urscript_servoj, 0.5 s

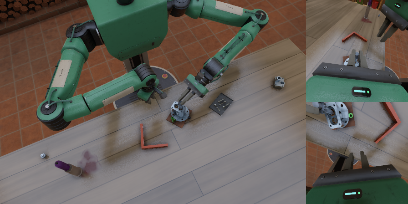R joints 95 29 -93 126 -86 87 -118, 409 -57 145, 0 0 -100, 57 -82 0, 22. L joints 61 58 -72 128 89 -34 -17, 482 72 148, 21 -84 -49, -97 -24 0, 11. Torso joints 540. Camera 897 -158 1062, -45 10 -88, 39 92 -9
servoj([1.6653, 0.5086, -1.6207, 2.1999, -1.5093, 1.5199, -2.0650]) # right
rq_move(204) # right
servoj([1.0720, 1.0141, -1.2614, 2.2310, 1.5469, -0.5996, -0.2936]) # left
rq_move(230) # left
set_torso([0.540])

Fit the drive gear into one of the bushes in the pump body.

servoj([1.6684, 0.5088, -1.6174, 2.1997, -1.5041, 1.5219, -2.0655]) # right
servoj([1.0845, 1.0143, -1.2930, 2.2228, 1.5502, -0.5778, -0.3051]) # left
rq_move(255) # left
set_torso([0.537])
